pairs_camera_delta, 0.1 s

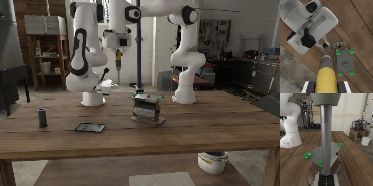R -131 -36 1117, 99 6 11, 9 27 -96, 2. L -121 -218 1068, 0 96 27, 59 -21 78, 32. Camera 473, 1 -96 -27

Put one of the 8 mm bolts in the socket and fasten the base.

R: position x=+0 y=+0 z=+0 rotation rx=-0.2 ry=-0.4 rz=+1.4 grip=+1 | L: position x=-1 y=+0 z=+1 rotation rx=-0.1 ry=-1.1 rz=+0.2 grip=-31
